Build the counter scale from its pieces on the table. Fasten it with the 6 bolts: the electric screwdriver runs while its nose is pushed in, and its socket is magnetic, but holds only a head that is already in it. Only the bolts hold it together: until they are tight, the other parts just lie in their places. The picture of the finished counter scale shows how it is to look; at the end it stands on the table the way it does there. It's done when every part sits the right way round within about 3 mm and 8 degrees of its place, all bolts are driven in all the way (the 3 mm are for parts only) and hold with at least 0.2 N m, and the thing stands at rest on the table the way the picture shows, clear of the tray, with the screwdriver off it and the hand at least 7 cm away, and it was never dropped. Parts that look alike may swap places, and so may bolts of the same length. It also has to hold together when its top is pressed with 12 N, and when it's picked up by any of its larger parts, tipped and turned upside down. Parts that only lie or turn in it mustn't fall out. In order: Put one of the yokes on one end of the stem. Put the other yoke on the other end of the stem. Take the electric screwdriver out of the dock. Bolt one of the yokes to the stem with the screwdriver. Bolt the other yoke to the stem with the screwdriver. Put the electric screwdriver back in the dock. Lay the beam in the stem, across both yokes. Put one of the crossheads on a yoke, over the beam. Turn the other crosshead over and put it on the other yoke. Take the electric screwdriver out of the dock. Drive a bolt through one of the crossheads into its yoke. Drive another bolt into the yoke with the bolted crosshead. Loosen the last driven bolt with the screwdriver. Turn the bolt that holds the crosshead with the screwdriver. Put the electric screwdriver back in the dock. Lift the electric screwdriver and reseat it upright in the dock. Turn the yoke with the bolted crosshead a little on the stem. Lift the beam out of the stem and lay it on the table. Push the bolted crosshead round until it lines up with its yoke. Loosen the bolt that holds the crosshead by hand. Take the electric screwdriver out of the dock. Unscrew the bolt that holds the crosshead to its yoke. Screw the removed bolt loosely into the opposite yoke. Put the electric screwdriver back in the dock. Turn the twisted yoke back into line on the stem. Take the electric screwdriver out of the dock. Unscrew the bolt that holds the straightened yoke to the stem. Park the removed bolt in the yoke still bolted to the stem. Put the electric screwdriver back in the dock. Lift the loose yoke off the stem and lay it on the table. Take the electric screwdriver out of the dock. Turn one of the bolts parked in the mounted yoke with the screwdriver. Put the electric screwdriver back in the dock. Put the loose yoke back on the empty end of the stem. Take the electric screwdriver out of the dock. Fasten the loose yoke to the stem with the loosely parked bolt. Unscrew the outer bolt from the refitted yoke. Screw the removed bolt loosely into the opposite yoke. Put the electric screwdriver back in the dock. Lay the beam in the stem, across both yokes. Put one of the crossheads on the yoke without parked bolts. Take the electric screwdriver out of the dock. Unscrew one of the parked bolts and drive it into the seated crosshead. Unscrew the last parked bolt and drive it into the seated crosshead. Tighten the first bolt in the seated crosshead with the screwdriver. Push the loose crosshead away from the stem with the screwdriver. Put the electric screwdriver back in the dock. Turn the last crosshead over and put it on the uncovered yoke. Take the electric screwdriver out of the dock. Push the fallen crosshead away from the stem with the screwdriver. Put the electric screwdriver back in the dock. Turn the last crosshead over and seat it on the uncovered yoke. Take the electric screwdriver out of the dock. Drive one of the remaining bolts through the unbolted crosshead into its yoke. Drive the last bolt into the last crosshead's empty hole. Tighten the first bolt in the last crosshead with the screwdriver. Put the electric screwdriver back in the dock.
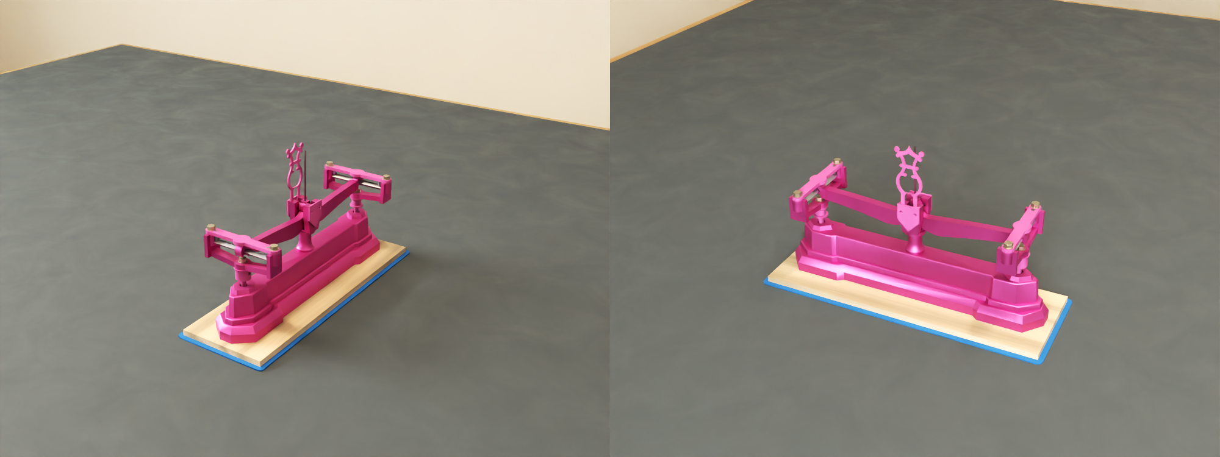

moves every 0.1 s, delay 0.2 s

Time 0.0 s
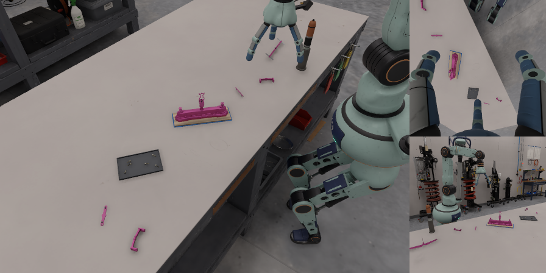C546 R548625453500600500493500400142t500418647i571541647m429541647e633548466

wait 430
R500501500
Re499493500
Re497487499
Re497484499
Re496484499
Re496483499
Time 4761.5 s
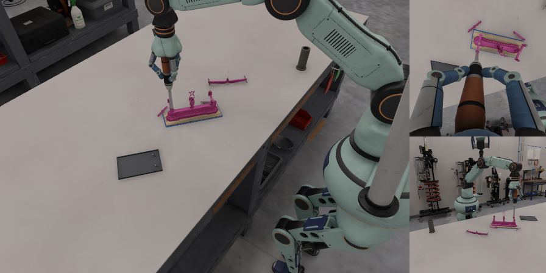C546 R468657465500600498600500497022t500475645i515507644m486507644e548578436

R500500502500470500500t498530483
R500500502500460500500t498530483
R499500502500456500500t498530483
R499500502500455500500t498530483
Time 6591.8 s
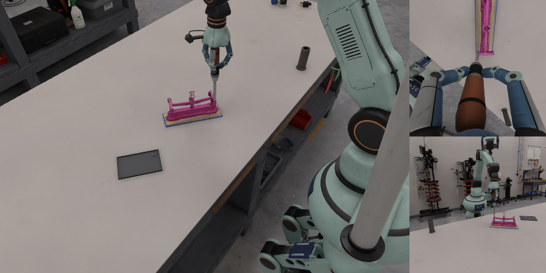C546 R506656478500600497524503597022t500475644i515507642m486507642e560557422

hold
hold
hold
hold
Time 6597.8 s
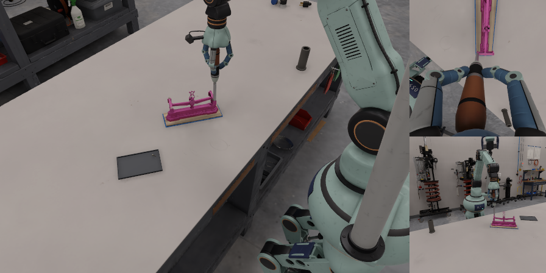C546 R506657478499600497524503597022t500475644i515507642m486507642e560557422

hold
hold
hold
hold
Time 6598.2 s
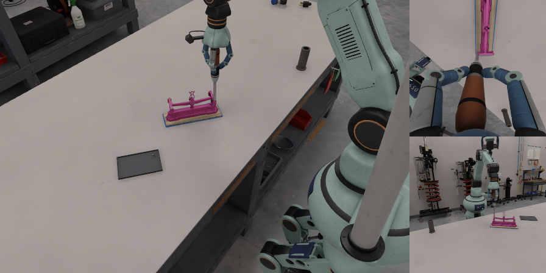C546 R506657478499600497524503597022t500475644i515507642m486507642e560557422

hold
hold
hold
hold
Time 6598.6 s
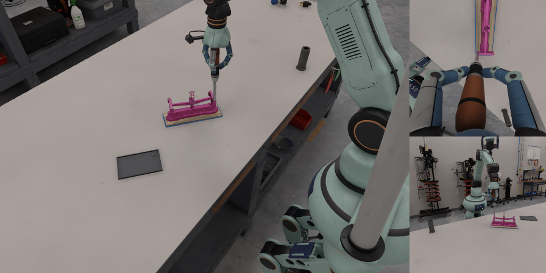C546 R506657478499600497524503597022t500475644i515507642m486507642e560557422

hold
hold
hold
hold
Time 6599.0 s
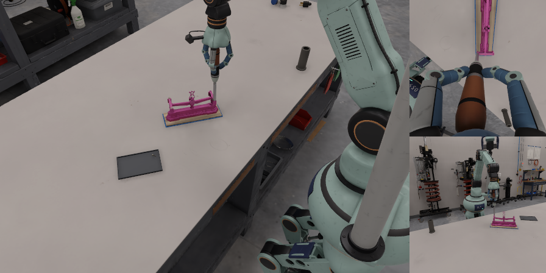C546 R506657478499600497524503597022t500475644i515507642m486507642e560557422

hold
hold
hold
hold
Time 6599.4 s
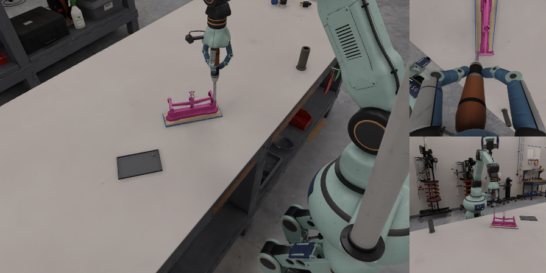C546 R506657478499600497524503597022t500475644i515507642m486507642e560557422

hold
hold
hold
hold
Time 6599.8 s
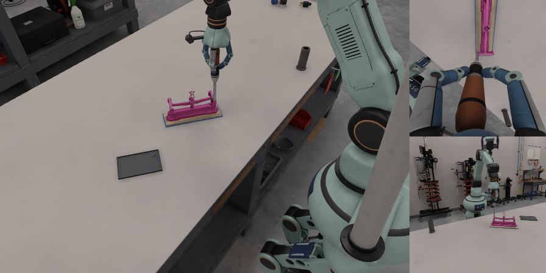C546 R506657478499600497524503597022t500475644i515507642m486507642e560557422

hold
hold
hold
hold
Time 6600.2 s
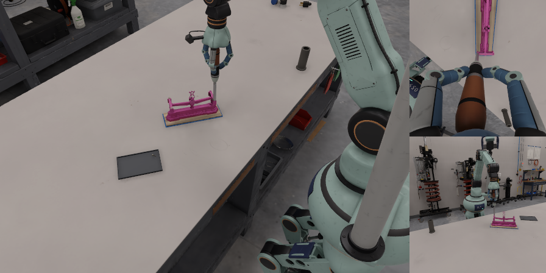C546 R506657478499600497524503597022t500475644i515507642m486507642e560557422

hold
hold
hold
hold
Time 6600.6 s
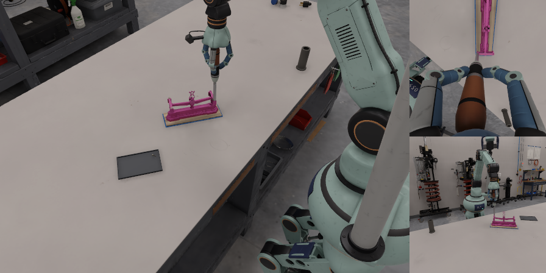C546 R506657478499600497524503597022t500475644i515507642m486507642e560557422

hold
hold
hold
hold
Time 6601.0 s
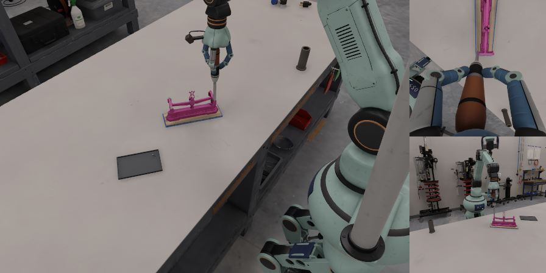C546 R506657478499600497524503597022t500475644i515507642m486507642e560557422

hold
hold
hold
Ri479485484
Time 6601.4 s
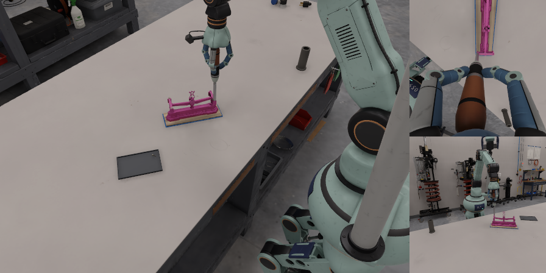C546 R506657478499600497524503597022t500475644i515507642m486507642e560557422

hold
Rt500527485
hold
hold
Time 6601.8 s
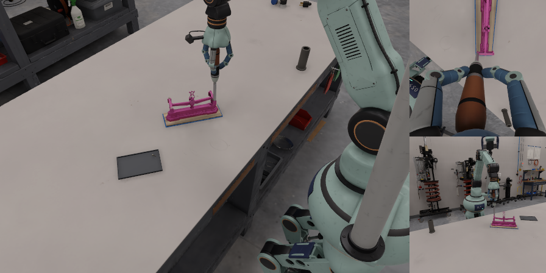C546 R506657478499600497524503597022t500475644i515507642m486507642e560557422

hold
hold
hold
hold
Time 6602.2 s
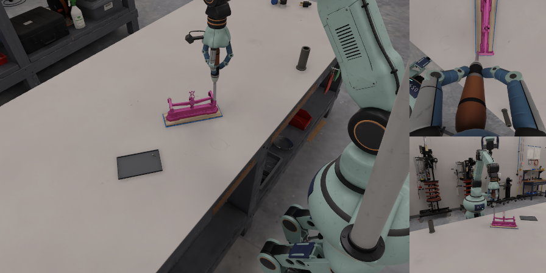C546 R506657478499600497524503597022t500475644i515507642m486507642e560557422

hold
hold
hold
hold
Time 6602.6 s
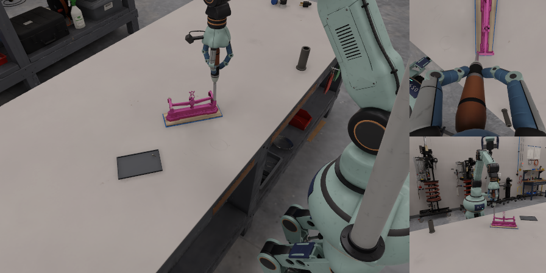C546 R506657478499600497524503597022t500475644i515507642m486507642e560557422

hold
hold
hold
Ri480484484
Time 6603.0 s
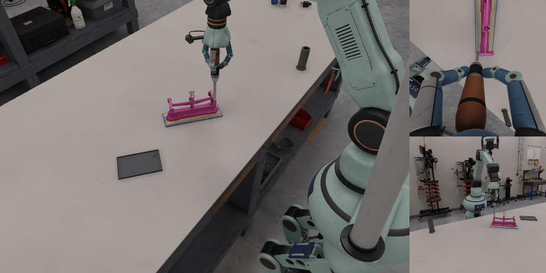C546 R506657478499600497524503597022t500475644i515507642m486507642e560557422

hold
hold
hold
hold
